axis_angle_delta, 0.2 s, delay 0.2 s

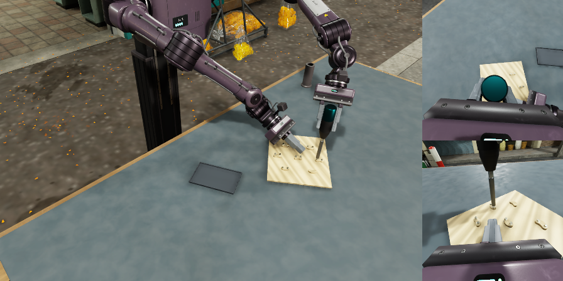R 643 63 22, 87 14 -47, 15 -99 0, 0. L 712 59 160, 26 -51 -82, -89 -45 0, 35. Base. Camera 1070 -746 772, -57 52 -64, 68 73 -1

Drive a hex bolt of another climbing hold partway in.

right position: -0.2 -0.1 -0.9; rotation: -0.34 0.93 0.12 1.3
left position: -1.3 1.3 0.8; rotation: 0.55 0.83 0.11 0.1; gripper: 0.0
base: 0.0 0.0 0.0
